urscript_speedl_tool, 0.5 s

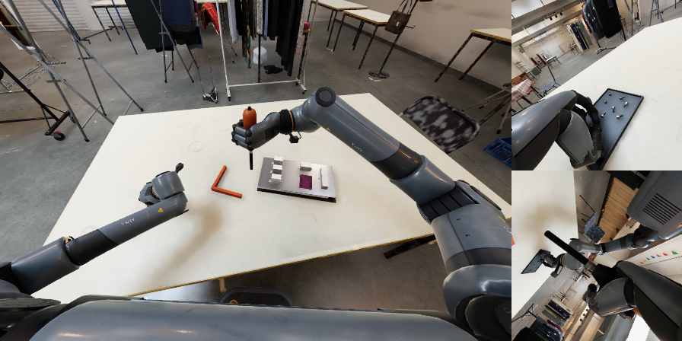R -68 302 394, -89 11 45, -45 6 -89, 0, tips 38 55 106, 24 35 72, 6 35 71, -12 31 66. L -380 601 353, -7 98 18, 99 8 -6, 3, tips 17 -33 107, 25 -61 109, 6 -44 75, -13 -40 67. Base. Camera 603, 0 77 64, 100 0 0

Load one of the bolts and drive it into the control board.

speedl(in_tool([0.000, 0.000, 0.000, 0.00, 0.00, 0.00]), a=5) # right
rq_move(255) # right
set_thumb([0.000, 0.000, 0.000]) # right
set_index([0.000, 0.000, 0.000]) # right
set_middle([0.000, 0.000, 0.000]) # right
set_ring([0.000, 0.000, 0.000]) # right
speedl(in_tool([0.000, -0.001, 0.001, -0.01, 0.00, 0.00]), a=5) # left
rq_move(255) # left
set_thumb([0.000, -0.009, 0.000]) # left
set_index([-0.003, 0.009, 0.000]) # left
set_middle([0.000, 0.000, 0.000]) # left
set_ring([0.000, 0.000, 0.000]) # left
set_base([0.000, 0.000, 0.000])
